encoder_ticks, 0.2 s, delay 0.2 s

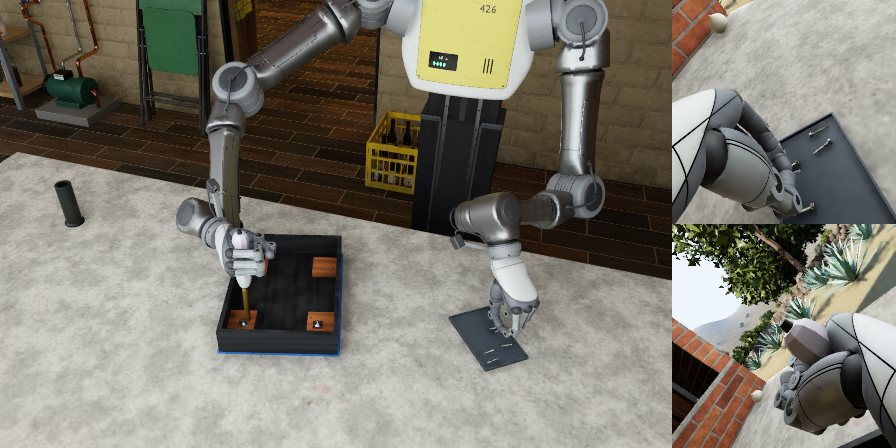R joints 47 51 -78 62 29 52 129, 722 -224 204, -13 99 2, 99 13 4, 0, tips 23 66 114, 22 45 69, 6 44 69, -11 40 64. L joints 19 14 -34 99 -14 -96 79, 606 191 30, 4 -4 -100, -74 -67 0, 0, tips 19 -45 122, 20 -57 123, 7 -48 70, -11 -45 63. Torso joints 755. Base. Camera 1455 127 863, -77 -25 -59, -32 95 0
2582,2627,1162,2752,2379,2643,3520,0,23,66,114,22,45,69,6,44,69,-11,40,64,2268,2209,1656,3172,1894,953,2946,0,19,-45,122,20,-57,123,7,-48,70,-11,-45,63,755,0,0,2048

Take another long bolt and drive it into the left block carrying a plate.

2585,2648,1173,2785,2382,2631,3532,0,24,69,112,23,51,62,7,48,65,-12,47,56,2291,2215,1650,3196,1912,915,2892,0,18,-48,121,21,-53,121,7,-48,70,-11,-45,62,755,0,0,2048
